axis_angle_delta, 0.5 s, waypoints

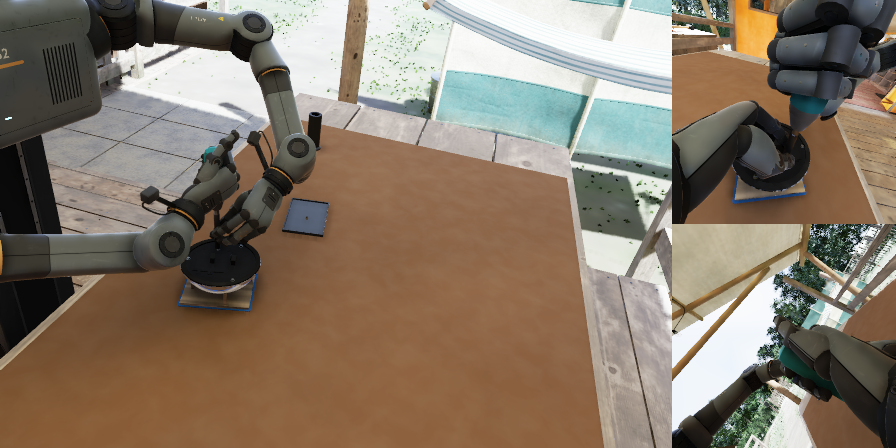R 443 99 1024, -68 66 33, 73 66 18, 0, tips 71 93 79, 24 36 85, 6 26 71, -12 23 63. L 486 66 866, -59 -45 -67, -60 80 -1, 5, tips 16 -33 123, 24 -55 125, 6 -54 124, -14 -43 56. Base. Camera 1046 -617 1478, -35 76 -55, 87 48 10

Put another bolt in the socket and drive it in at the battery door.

right position: 0.1 0.0 -0.1; rotation: -0.69 0.47 -0.56 0.1; thumb: -0.5 0.2 0.0; index: 0.0 -0.1 -0.7; middle: 0.0 0.1 -0.6; ring: 0.0 0.2 -0.5
left position: -0.1 0.0 -0.1; rotation: -0.03 0.08 1.00 4.7; gripper: 0.0; thumb: 0.2 -1.0 -0.3; index: 0.0 0.4 -0.2; middle: 0.0 0.8 -0.4; ring: 0.0 0.0 0.0
base: 0.0 0.0 0.0
